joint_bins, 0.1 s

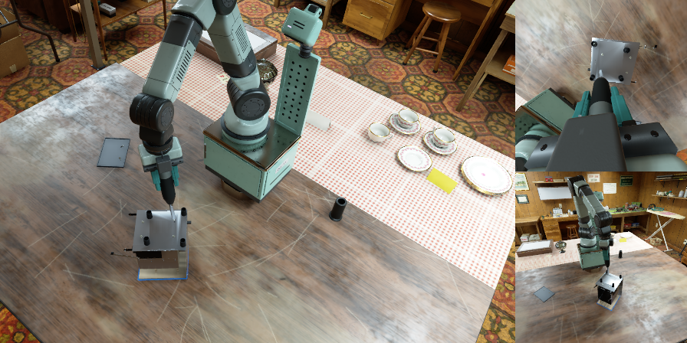R joints 39 16 49 114 -8 56 -44, 393 9 352, -1 9 -100, 84 -53 -6, 35. Camera 862 542 1198, -58 -33 -75, -59 80 10

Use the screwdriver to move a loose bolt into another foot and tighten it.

124 124 128 127 125 131 133 1
